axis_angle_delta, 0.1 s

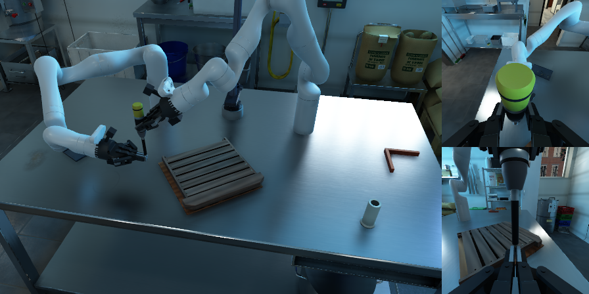R 521 -243 125, 0 99 -12, 100 0 0, 2. L 519 -209 269, 7 -81 -59, -100 -8 -1, 31. Camera 1415 218 914, -78 -15 -61, -19 98 0

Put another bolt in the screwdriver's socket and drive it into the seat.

right position: 0.0 0.1 0.1; rotation: 1.00 -0.01 0.06 0.3; gripper: 0.0
left position: -0.1 0.1 -0.7; rotation: -0.74 0.67 -0.04 0.4; gripper: 0.0
